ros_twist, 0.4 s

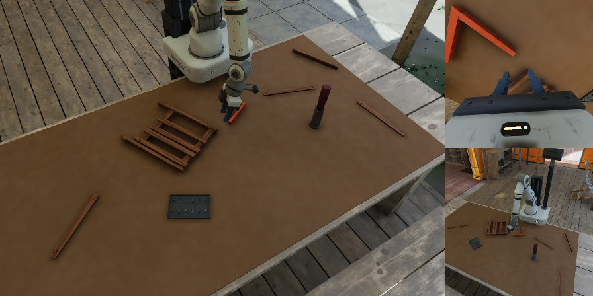R 399 -128 836, -9 -23 -97, 93 -36 0, 40. Base. Camera 1200 -693 1849, -51 35 -78, 56 83 1

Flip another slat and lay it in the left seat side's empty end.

twist: {linear: {x: 0.068, y: 0.187, z: 0.008}, angular: {x: -0.22, y: 0.05, z: 0.67}}
gripper: {position: 0.040}
cmd_vel: {linear: {x: 0.000, y: 0.000}, angular: {z: 0.000}}
